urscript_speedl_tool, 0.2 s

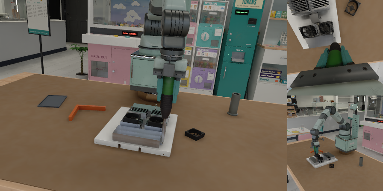R 90 241 686, 0 100 0, 98 0 -21, 37. Camera 428, 2 33 94, 100 -7 0

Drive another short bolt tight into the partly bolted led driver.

speedl(in_tool([0.000, 0.000, 0.000, 0.00, 0.00, 0.00]), a=5)
rq_move(254)
